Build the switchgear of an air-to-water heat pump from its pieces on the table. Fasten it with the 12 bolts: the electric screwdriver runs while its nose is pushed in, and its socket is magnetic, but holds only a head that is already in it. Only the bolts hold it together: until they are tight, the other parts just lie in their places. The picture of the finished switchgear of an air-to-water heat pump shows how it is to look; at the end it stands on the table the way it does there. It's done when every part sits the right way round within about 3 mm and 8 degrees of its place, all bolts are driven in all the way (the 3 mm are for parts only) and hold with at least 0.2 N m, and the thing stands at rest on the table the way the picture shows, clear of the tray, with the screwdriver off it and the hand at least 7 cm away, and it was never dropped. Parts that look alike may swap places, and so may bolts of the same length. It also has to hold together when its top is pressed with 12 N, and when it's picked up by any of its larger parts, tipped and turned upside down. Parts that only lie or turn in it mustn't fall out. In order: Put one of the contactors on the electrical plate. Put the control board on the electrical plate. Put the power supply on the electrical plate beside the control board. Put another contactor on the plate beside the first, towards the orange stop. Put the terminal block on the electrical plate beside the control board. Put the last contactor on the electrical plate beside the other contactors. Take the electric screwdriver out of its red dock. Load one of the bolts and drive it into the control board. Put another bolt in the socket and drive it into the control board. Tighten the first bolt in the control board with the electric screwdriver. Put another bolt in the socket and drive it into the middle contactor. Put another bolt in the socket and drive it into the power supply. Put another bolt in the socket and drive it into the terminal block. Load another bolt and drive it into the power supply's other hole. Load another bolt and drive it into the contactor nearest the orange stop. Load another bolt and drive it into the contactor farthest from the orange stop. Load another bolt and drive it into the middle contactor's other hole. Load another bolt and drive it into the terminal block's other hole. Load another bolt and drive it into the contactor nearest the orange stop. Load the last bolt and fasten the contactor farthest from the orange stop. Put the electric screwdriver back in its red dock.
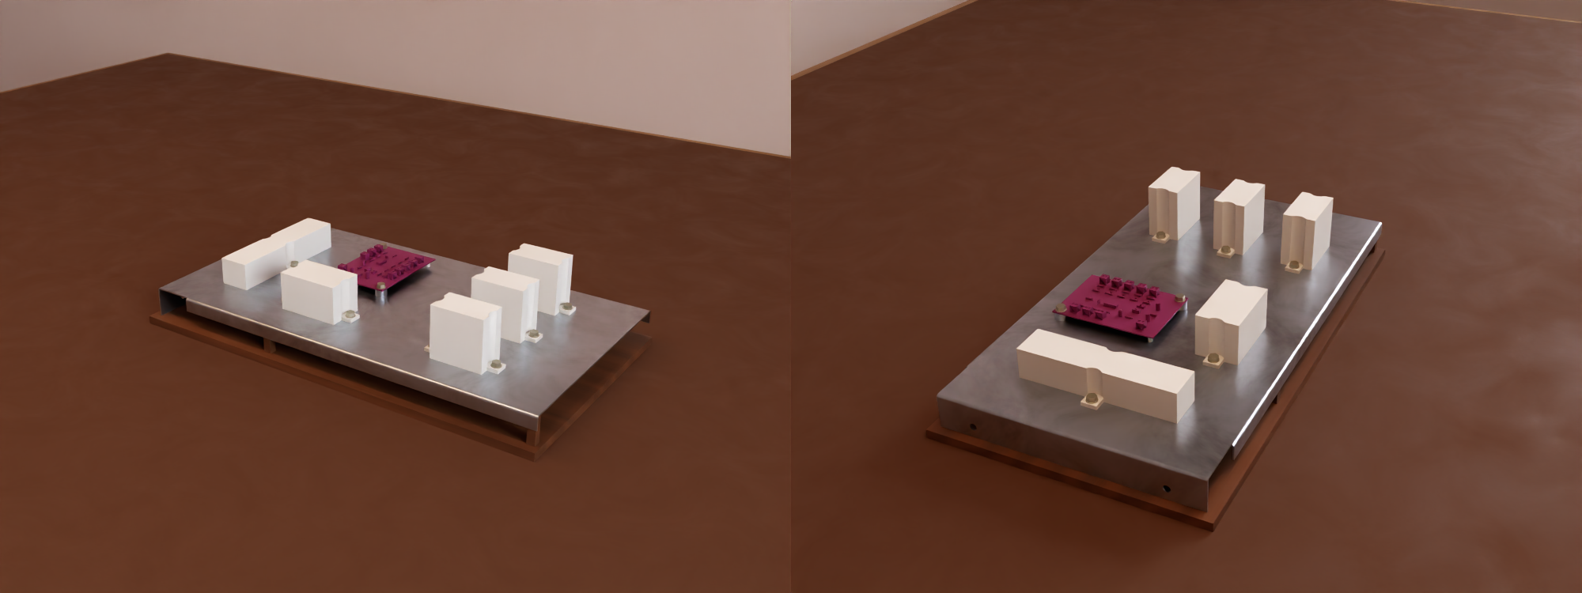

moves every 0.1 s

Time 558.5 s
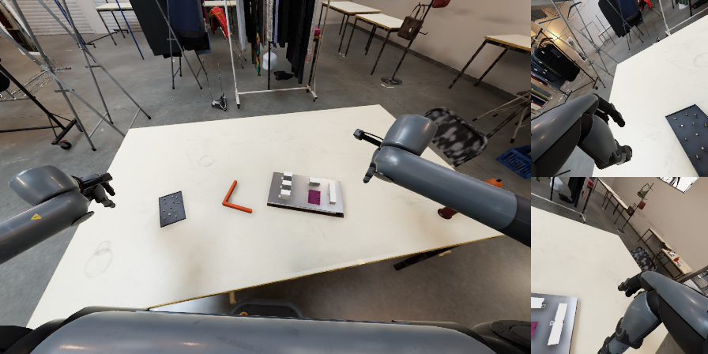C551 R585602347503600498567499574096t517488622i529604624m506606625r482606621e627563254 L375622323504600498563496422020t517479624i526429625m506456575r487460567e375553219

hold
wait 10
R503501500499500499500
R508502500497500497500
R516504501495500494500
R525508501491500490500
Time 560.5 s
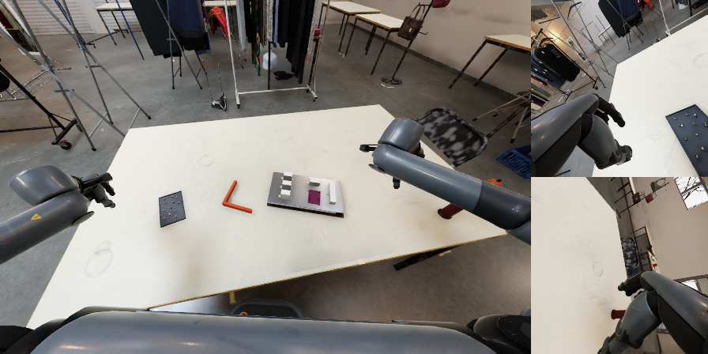C551 R614613348540585466566499575096t517488622i529604624m506607625r482607621e624564261 L375622323504600498563496422020t517479624i526429625m506456575r487460567e375553219

R548515505484499480500
R547515505484499480500
R546516504484499481500
R546518504484499481500e489508518
R549519504484499480500
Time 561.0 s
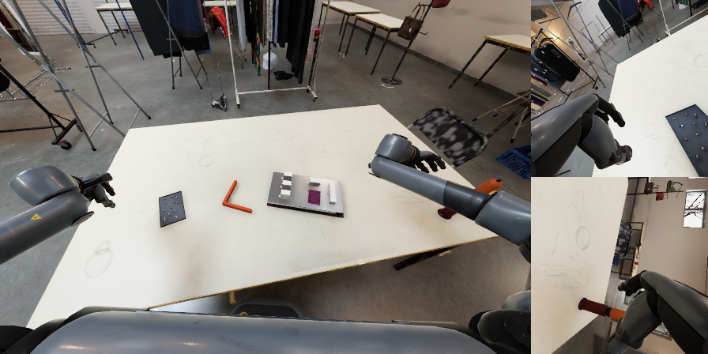C551 R641623350565551444565499576096t517488622i529604624m506607625r482607621e619568270 L375622323504600498563496422020t517479624i526429625m506456575r487460567e375553219

R550519504484499480500
R548518503484498481500
R546517502484498482500
R543515500486498484500
R538511495490498488500
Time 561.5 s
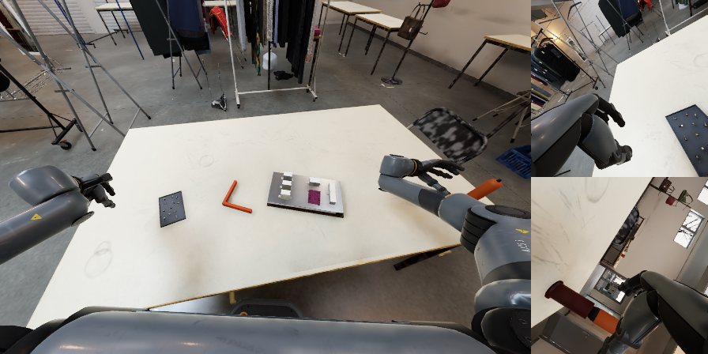C551 R667631349576510436564500577096t517488622i529604624m506607625r482607621e608578281 L375622323504600498563496422020t517479624i526429625m506456575r487460567e375553219

R534507488495499493500
R527506484
R518504486
R510502492
R503501498
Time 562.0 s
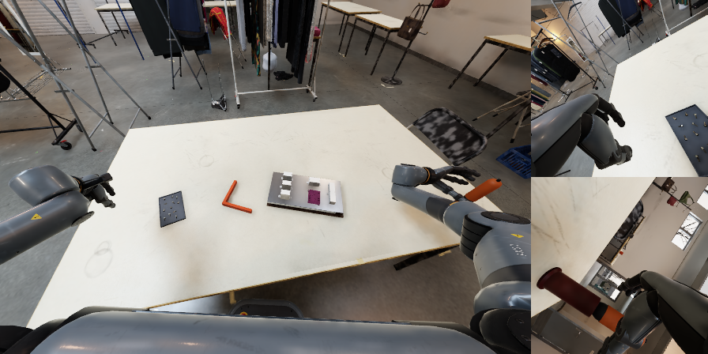C551 R678633344577506436564500577096t517488622i529604624m506607625r482607621e608581279 L375622324504600498563496422020t517479624i526429625m506456575r487460567e375553220

hold
hold
hold
hold
hold
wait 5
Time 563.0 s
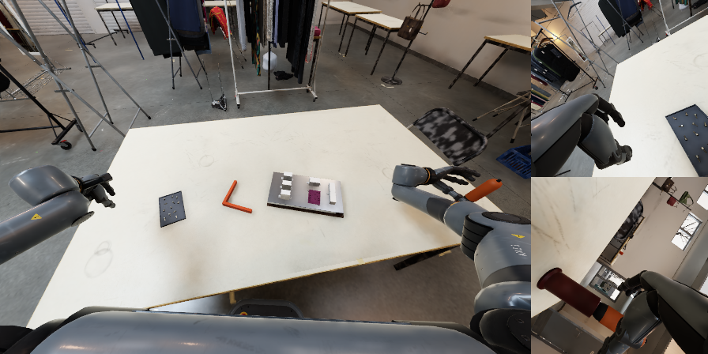C551 R678633343577506436564500577096t517488622i529604624m506607625r482607621e608581279 L375622323504600498563496422020t517479624i526429625m506456575r487460567e375553219

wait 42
R500500499
R502500497
R505500493
R510502488500499500500e510494492
R516503483
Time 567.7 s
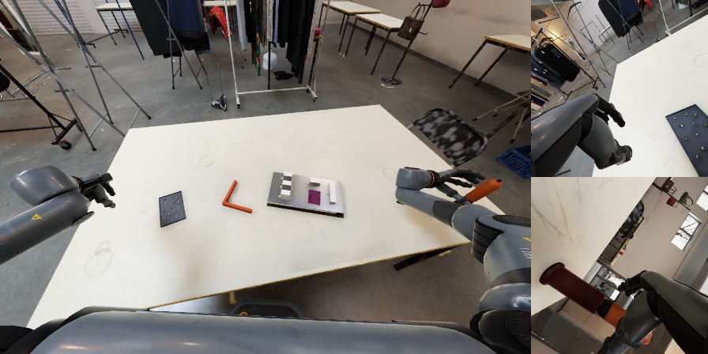C551 R681634340577506437563500578096t517488622i529604624m506607625r482607621e611579276 L375623323504600498563496422020t517479624i526429625m506456575r487460567e375553219

R520503480
R520503480
R518502484
R515501487
R512501490
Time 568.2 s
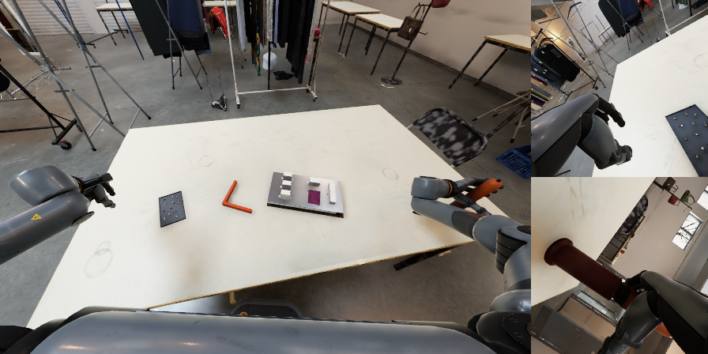C551 R690635331577506437563500578096t517488622i529604624m506607625r482607621e616578271 L375623323504600498563496422020t517479624i526429625m506456575r487460567e375553220

R509501493
R506500496
R503500498
hold
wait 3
Rt501501500i500497501m500499500
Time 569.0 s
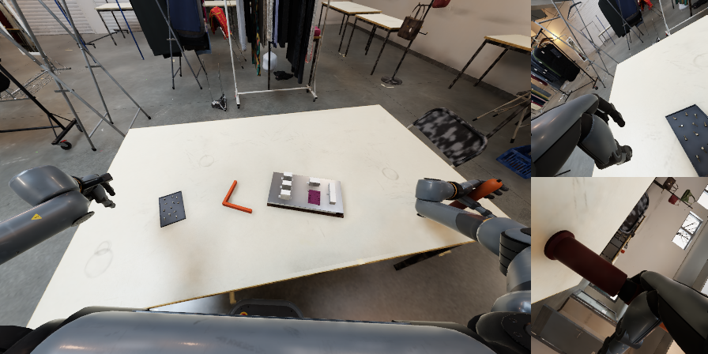C551 R693635329577506437563500578096t517488622i529604624m506607625r482607621e616577269 L375623323504600498563496422020t517479624i526429625m506456575r487460567e375553220

Rt506516504i497468501m500485500r501494501
Rt513540502i495440481m500448484r503462497
Rt516559490i496444450m500438458r505432468
Rt513558477i499476444m500457447r504443442
Rt507536479i501499463m500486461r501475447
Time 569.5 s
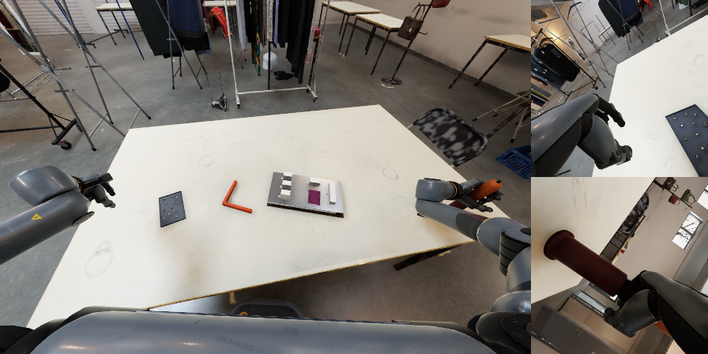C551 R693635329577506437563499577000t534546616i524539581m506542585r487539589e616577269 L375623323504600498563496422020t517479624i526429625m506456575r487460567e375553219

Rt502516488i501503483m500498481r500498471
Rt500508494i501505485m500501487
R496500504t500504497i501507487m500502486r499503487 L498501500
Rt500505497i501507485m500503486r499505488
R495498504t499503498i501508485m500504485r499506487
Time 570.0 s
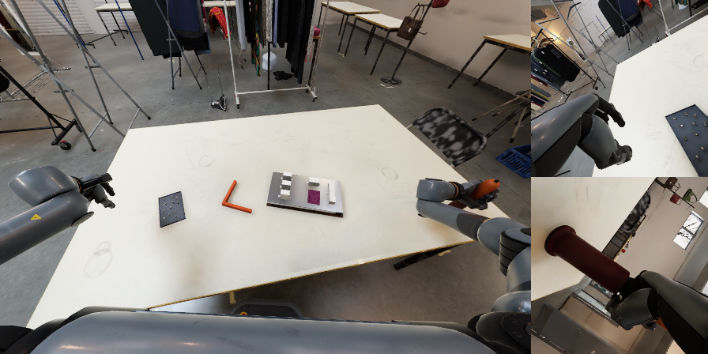C551 R693635329577505437564500577000t538557606i524537575m506537575r488534570e616577270 L375622323504600498563496422020t517479624i526429625m506456575r487460567e375553219

R495494504i501509485m500505486r499506485
R496487503i501510484m500506485r499508485
R496479503m500507484r499509485
R497472503i501510484r499510484
R501465500i501510484m500509483 L500500500
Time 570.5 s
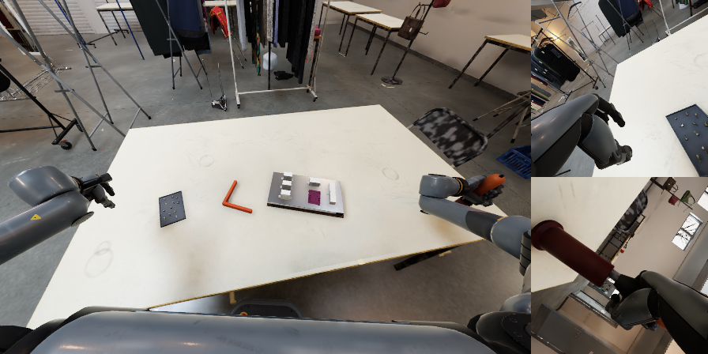C551 R692628329578505437563500578000t538557606i524537574m506536574r488533569e620572267 L375623323504600498563496422020t517479624i526429625m506456575r487460567e375553219

R503461500i501510483r499510483e512473491
R502458502m500509483
R501458502m500509483r499510483 L500501501
R500461502i501510483m500509483r499510483
R499468502m500509483r499510483
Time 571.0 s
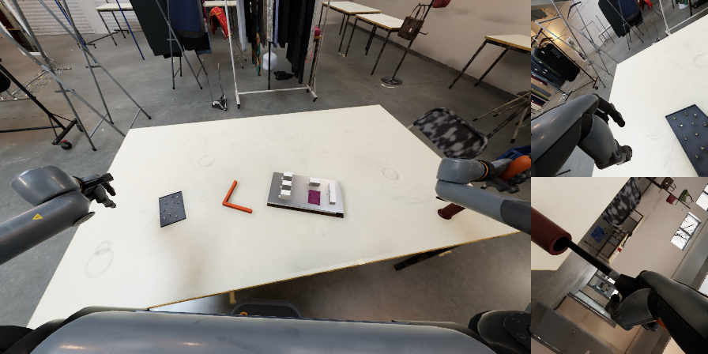C551 R693607329578505437563500578000t538556606i524535573m506535572r488532567e625560262 L375623324504600498563496422020t517479624i526429625m506456575r487460567e375553220

R499479501 L499499499
R500488500r499511483
Rm500510483
hold
R499499500
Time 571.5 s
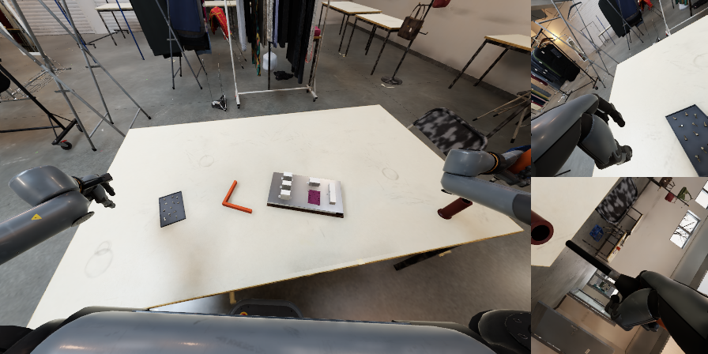C551 R693602330577506437563500578000t538555606i524535572m506535571r488531567e625557260 L375623323504600498563496422020t517479624i526429625m506456575r487460567e375553219

hold
hold
hold
hold
Rr499511483
hold
hold
hold
hold
Rm500510484
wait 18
Rm500511485
hold
hold
Rr499511484
hold
hold
hold
Rm500510484
hold
hold
hold
hold
hold
hold
hold
hold
hold
hold
hold
hold
hold
hold
Ri501511485
hold
hold
hold
hold
hold
hold
hold
hold
hold
hold
hold
hold
hold
hold
R499496500
R499490500
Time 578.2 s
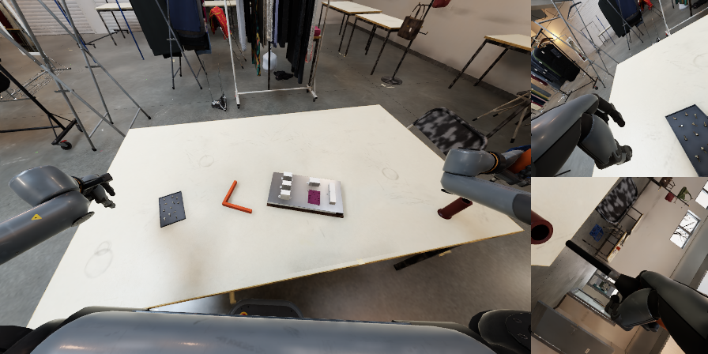C551 R693601330577505437563500578000t538555606i524535572m506535572r488531566e625557260 L375623323504600498563496422020t517479624i526429625m506456575r487460567e375553219

R500481499
R500472499m500510483
R500465499
R500463500
R500469499i501512485m500510484
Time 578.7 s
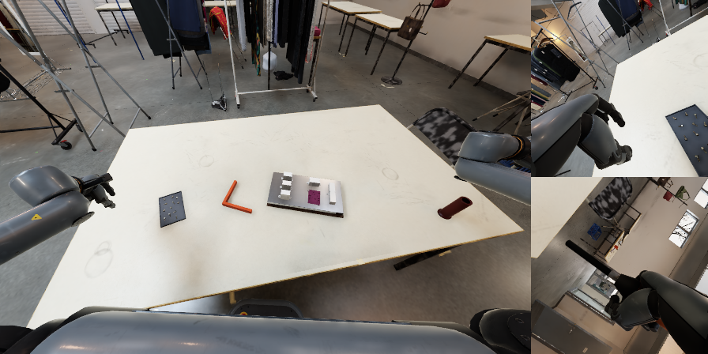C551 R693585330578506437563500578000t538555606i524535572m506534571r488531566e627550257 L375623323504600498563496422020t517479624i526429625m506456575r487460567e375553219

R500479499
R500489499
L500500500
R499498500
hold
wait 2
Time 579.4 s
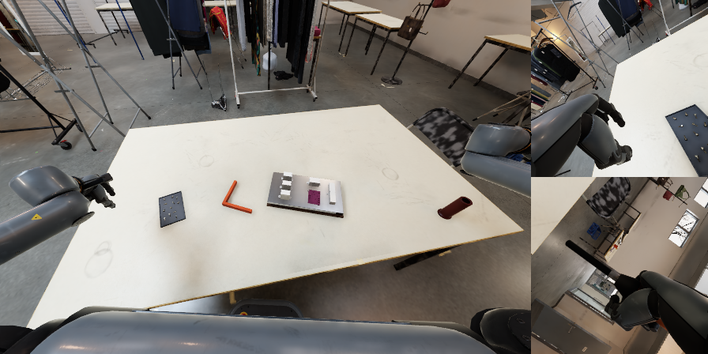C551 R693581329577505437563500578000t538555606i524535572m506534571r488531566e627548256 L375623323504600498563496422020t517479624i526429625m506456575r487460567e375553219

R500501499 L500502500
R500507499 L500508500e500509500
R500515500 L499516500e500518499
R499521500 L499522500e500525499
R499524500 L500525500e500526500
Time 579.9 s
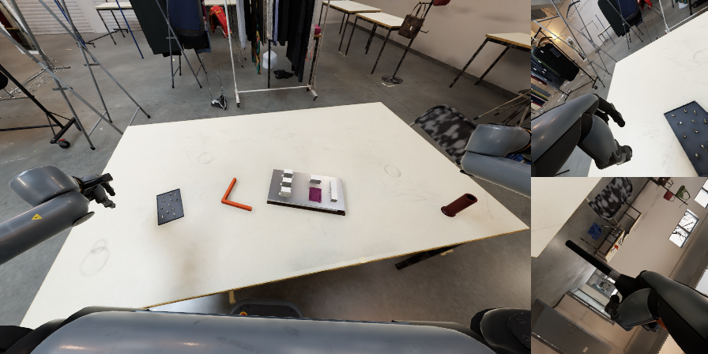C551 R693581329577505437563500578000t538555606i524535572m506534571r488531566e627548256 L375623323504600498563496422020t517479624i526429625m506456575r487460567e375553219

R500525500e500523501 L500526499e500527500
R500522500e500521501 L499523500e500524500
R499515499 L499517500
R499507499 L500509499e500508500
hold
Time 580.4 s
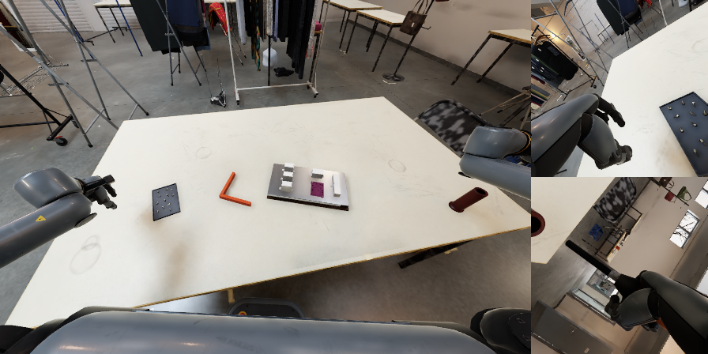C551 R693583329577505437563500578000t538555606i524535572m506534571r488531566e627548256 L375624323504600498563496422020t517479624i526429625m506456575r487460567e375555219

R500499500501500501500m500511485
R500498500
hold
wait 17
Rr499511485
Ri501512486
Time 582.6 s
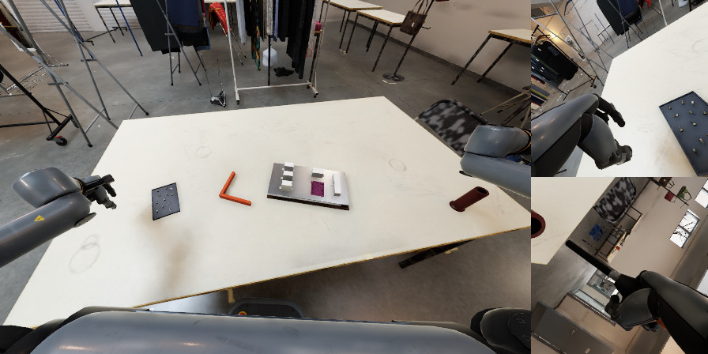C551 R693582329577506437563500578000t538555606i524535572m506535571r488531567e627548256 L375624323504600498563496422020t517479624i526429625m506456575r487460567e375554219

hold
hold
hold
Rr499511484
hold
hold
hold
hold
Ri501511485
hold
hold
hold
hold
hold
hold
hold
hold
Rm500510484
hold
hold
hold
hold
Rr499511483
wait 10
Ri501511484
hold
hold
hold
hold
Li500499500
Lt500505501i501493502
Lt500516501i502481502
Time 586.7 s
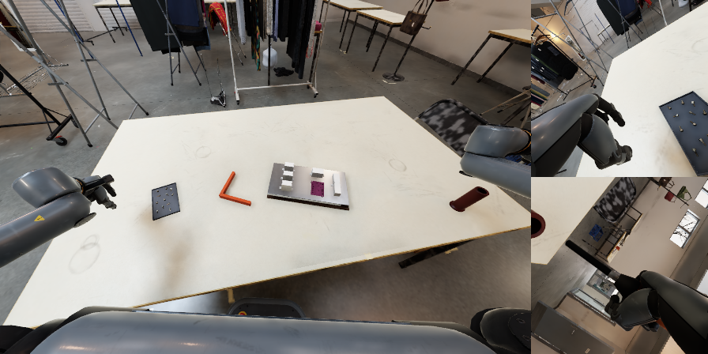C551 R693582329577506437563500578000t538555606i524535572m506535571r488531566e627548256 L375624323504600498563496422022t517480624i526426625m506456575r487460567e375554219

Lt500527500i502475500
Lt500528497i502475497
hold
hold
hold
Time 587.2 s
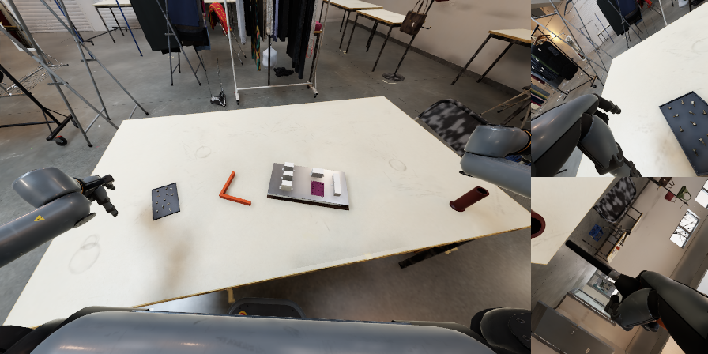C551 R693582329577506437563500578000t538555606i524535572m506535571r488531566e627548256 L375624323504600498563496422070t517512622i529395624m506456575r487460567e375554219

hold
hold
Rr499511484
hold
hold
Ri501511485
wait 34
R498499500 L500500500500499500500t500490502i500503501
R493499500499498502500 L504501501501496499500t500484501i499508501
R485498500496496505500 L510502502502493499500t500483497i499511501
R476498501493493509500 L517504503503487498500t500486490i499512499
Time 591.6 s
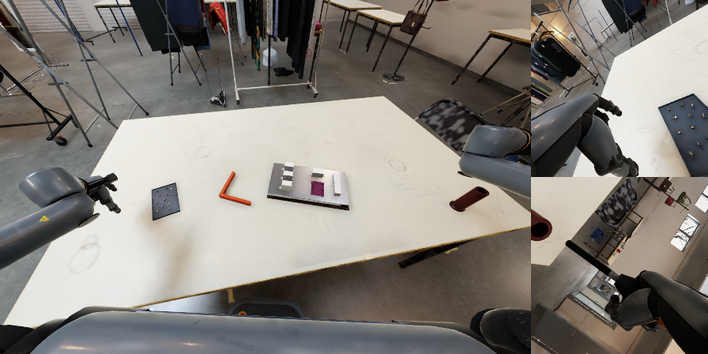C551 R690582329579506439561504579000t538555606i524535572m506535571r488531567e627546254 L378624324505600500567497426051t517497622i528404625m506456575r487460567e375555220

R467498502491490512500 L523507504504481496500t500487485i499511493
R457497502488488514500 L529508506505477495500t500489489i499512488
R450496502486486516500 L531509507505475496500t500490494i499511486e498507532
R447494504485485518500 L531510506506473496500t500490498i499510491
R446493504485485519500 L531511506506473495500t500488499i499510496e504534530
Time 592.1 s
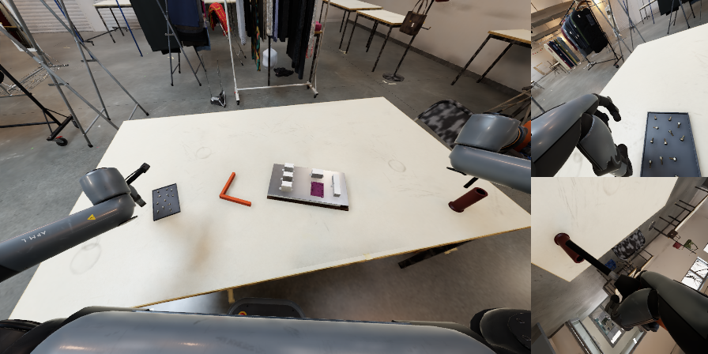C551 R667582330589516457535537586000t538555606i524535572m506535571r488531566e628536246 L394630329510599513592496461023t517479608i527424610m506456575r487460567e374562234

R446495503485484518500 L533514506506474495500t500490500i499510499
R447496502485484518500 L532516506505475495500i499512500
R448496502486484518500 L525521505504482496500i499505500
R447497503487483518500 L516525502502490498500t500498500i499505500
R446497503488481517500 L507520500t501504499i500504498
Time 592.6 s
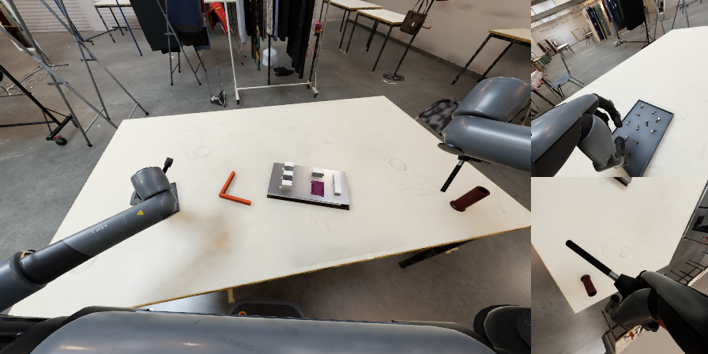C551 R638578330591535479493564576000t538555606i524535572m506535571r488531566e626530243 L409638333509596525600491497006t517468608i525437609m506456575r487460567e380582246

R447496503489481516500 L501513499500499500500t501496496i499512494m500500497r500500497e503503501
R447496503490480516500 Lt502486492i498517490
R448497503491479516500 L499501500t502484493i499514492m500500497r500500497
R449499503493478516500m500511485 Lt499504504i501491506m500500503r500500502
R450500504494477516500 Lm500500503r500500503
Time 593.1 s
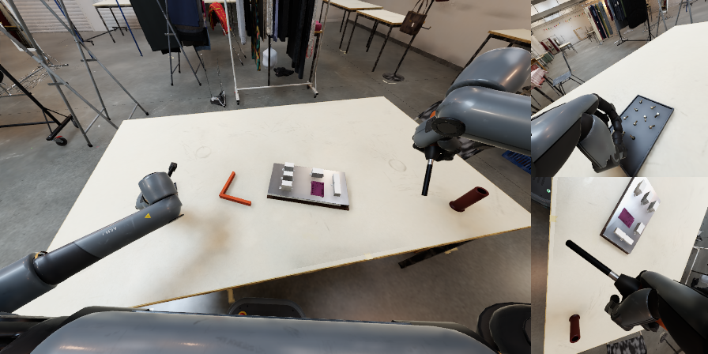C551 R611577331582557505449568552000t538555606i524535572m506535571r488531566e626528244 L410642333509597525600491498000t518461604i524448604m506456572r487460564e381584246

R451499502495476516500
R451498501496476516500
R452496503498475516500
R451496505499475516500 Li500499500
R449496504500475516500i501511485
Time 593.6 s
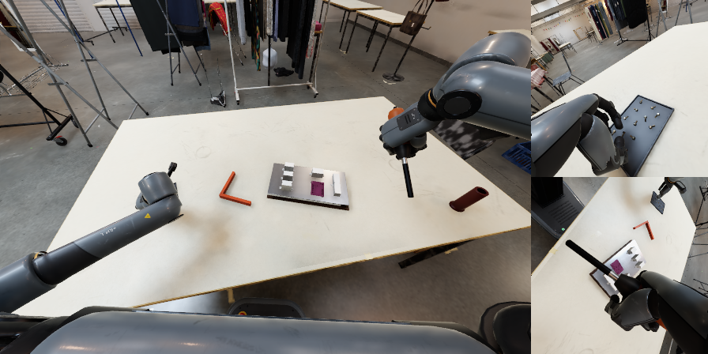C551 R587576333555577533416552516000t538555606i524535572m506535571r488531566e626529247 L410642333509596525600491498004t517468608i525440609m506456575r487460567e381584246

R448497503502475516500e499501510
R448497504503475516500
R448497504504475516500
R450496504506476516500
R451496504507477517500e498508515
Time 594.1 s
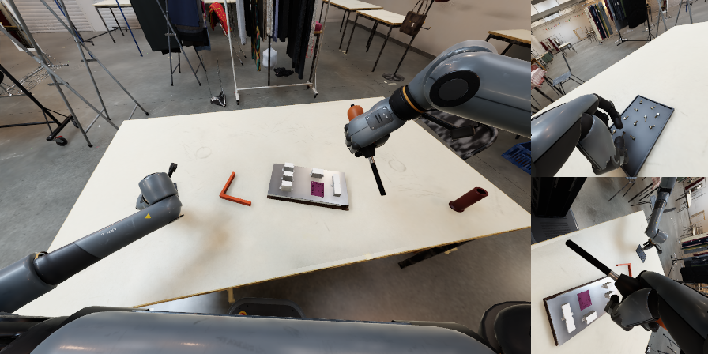C551 R560576336513583554407529477000t538555606i524535572m506535571r488531566e626532253 L410643333509596525600491498004t517468608i525439609m506456575r487460567e382584246

R451498505508478517500
R450499506509478517500
R450500505511479517500e496518522
R450500505512480518500
R450500505513480518500
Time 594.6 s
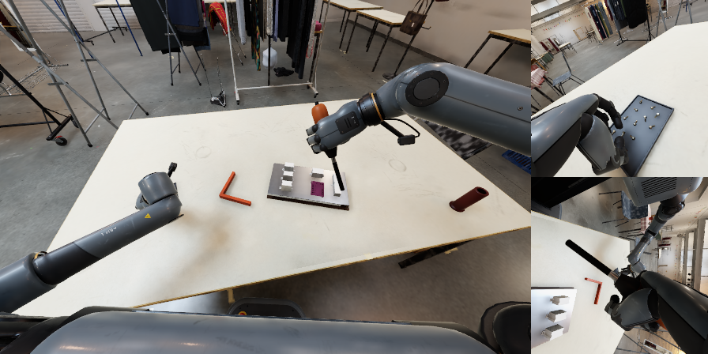C551 R534577340466569564417509445000t538555606i524535572m506534571r488531566e624540263 L410642333509596525600491498004t517468608i525439609m506456575r487460567e381584246

R450500506514481518500
R449500507514482519500e486537530
R449499507514482519500 Le500500500
R450498507514482519500e474547531
R453499506514483518500
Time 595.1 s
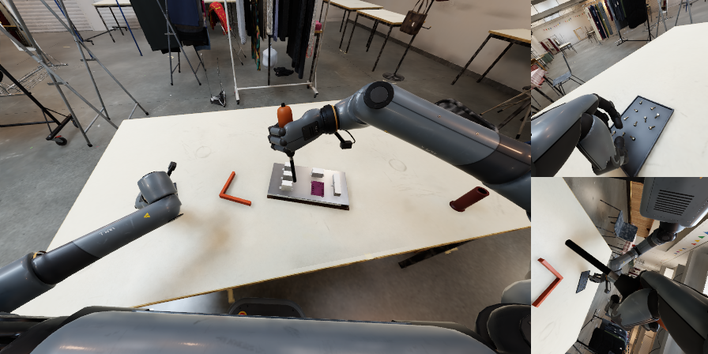C551 R505577345426534558439503421000t538555606i524535572m506534571r488531566e615561279 L410642333509596525600491498004t517468608i525439609m506456575r487460567e381584246

R458503504512485516500
R465501505510488513500
R474501503507492509500e476519514
R483499501504495505500
R493499500502497502500m500511486r499512485
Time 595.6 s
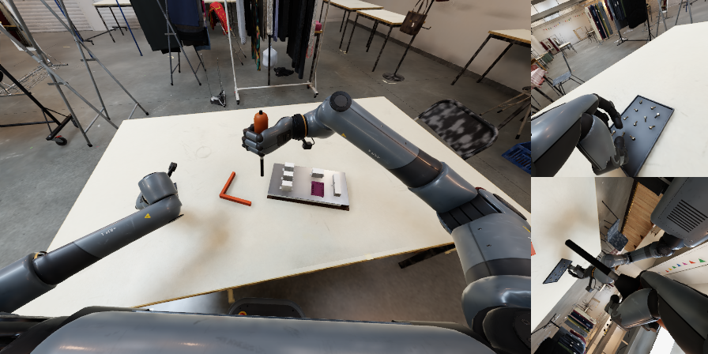C551 R488578348411507545455505411000t538555606i524535572m506534571r488531566e601577288 L410643333509597525600491498004t517468608i525439609m506456575r487460567e382584246

hold
hold
R500499500
hold
R500499499499500498500
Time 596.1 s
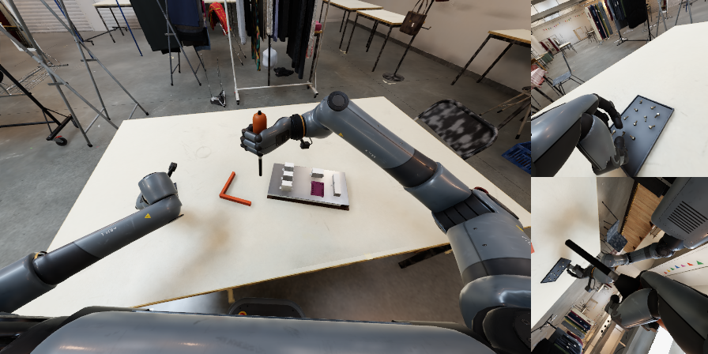C551 R487579348410507544456506410000t538555606i524535572m506534571r488531566e600578289 L410643333509596525600491498004t517468608i525439609m506456575r487460567e382584246

R500499499
hold
hold
hold
hold
hold
hold
hold
hold
hold
hold
hold
hold
Rr499512486
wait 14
Rr499512485
hold
hold
hold
hold
L500501500
L500504503499501503500
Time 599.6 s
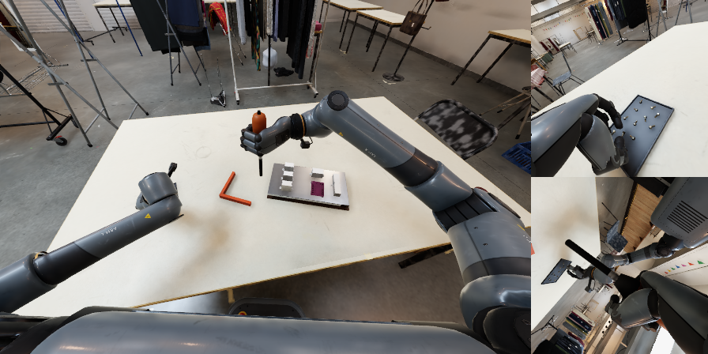C551 R487578348411508544456506410000t538555606i524535572m506535571r488531566e600577289 L410643333509597524600492497004t517468608i525439609m506456575r487460567e382584246

L500508505498502507500
L500511507497502509500
L500513507497502508500
L500511504498501505500
L500509500
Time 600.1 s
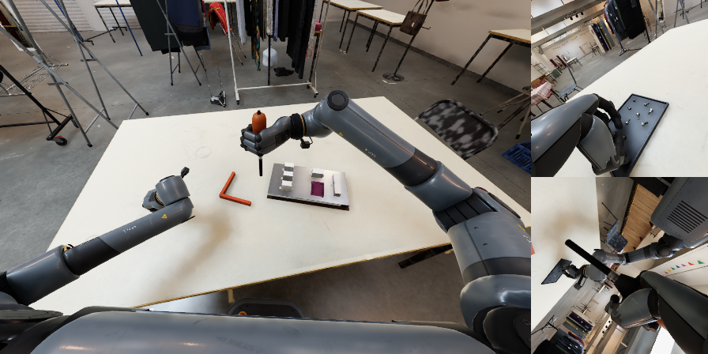C551 R487579348411508544456506410000t538555606i524535572m506535571r488531566e600577289 L409649336497598520600504495004t517468608i525439609m506456575r487460567e385588252

L500507499
L500506499
L500503500
L500502500500500501500
hold
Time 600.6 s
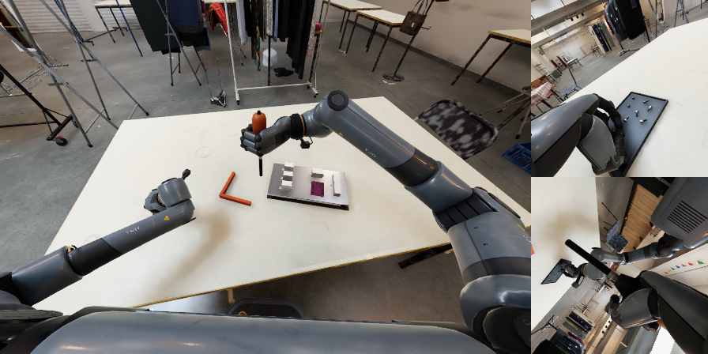C551 R487578348411508544456506410000t538555606i524535572m506535571r488531566e600577289 L409651336497598520600505494004t517467607i525439609m506456575r487460567e385589253

L499502500500500500500
Lt500499501i500502500
Lt500496501i499505500
hold
Lt500497500i499505499
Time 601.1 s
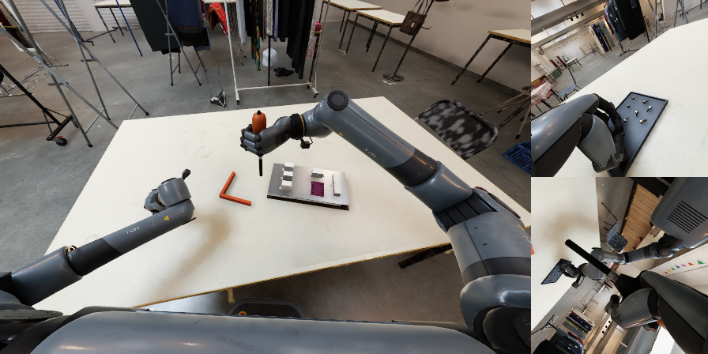C551 R487578348411508544456506410000t538555606i524535572m506535571r488531566e600577289 L409651336497598520600504494000t517464607i525444609m506456575r487460567e385589253

Lt500497500i500505500
Rr499511485 Li500505500
Lt500497501
R500499500 L500501499t500497501
Lt500501500i500501499
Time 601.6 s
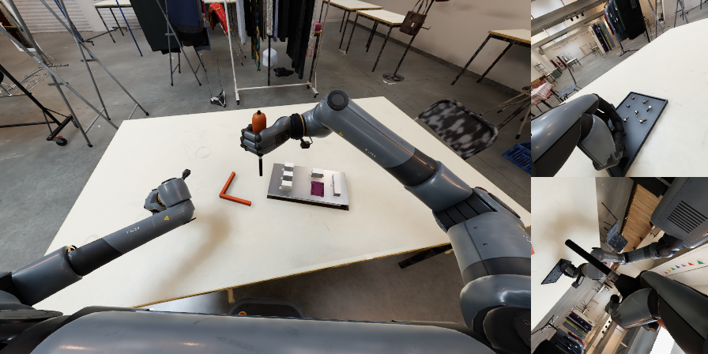C551 R487578348411508544456506410000t538555606i524535572m506535571r488531566e600577289 L409651336497598520600504494000t518460608i524448610m506456575r487460567e385589253

Lt500500499i500504498m500500499r500500499
Lt500499498i500504497m500500497r500500497
Lt500498499i500504498
Lm500500497r500500497
Lm500500497r500500497
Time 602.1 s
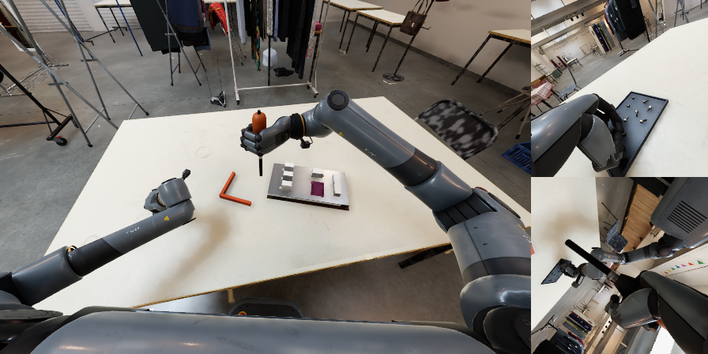C551 R487578348411508544456506410000t538555606i524535572m506535571r488531566e600577289 L409651336497598520600504494000t517461607i524450609m506456571r487460563e386589253

Lm500500497r500500497
Lm500500497r500500497
Lm500500497
Lm500500497r500499498
hold
L500500499r500499499
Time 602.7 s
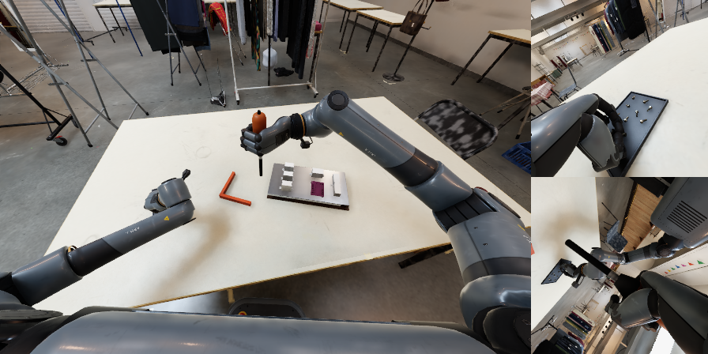C551 R487578348411508544456506410000t538555606i524535572m506535571r488531566e600577289 L409651336497598520600504494000t517461607i524450609m506456566r487459559e386589253

Rr499511484 L500497499r500499499
L500494500
L499491501t501497499
L499488500
L499485500
